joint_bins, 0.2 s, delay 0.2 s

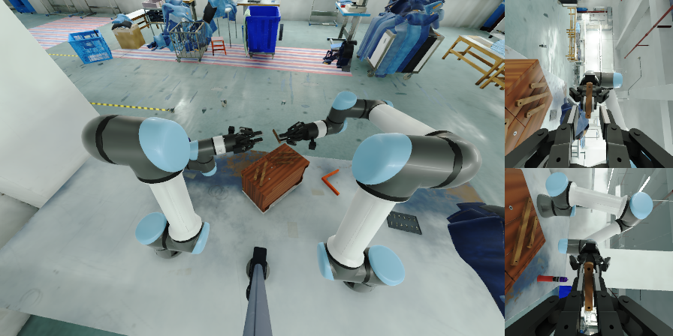R joints 3 20 86 20 23 -89, 481 -44 345, -43 90 -2, -5 0 100, 11. L joints 0 13 135 238 25 90, 466 70 346, 42 -91 0, 0 0 100, 30. Camera -87 11 856, 60 9 -80, 15 -99 0

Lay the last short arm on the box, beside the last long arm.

129 128 128 128 127 128 1 128 128 128 128 128 128 90
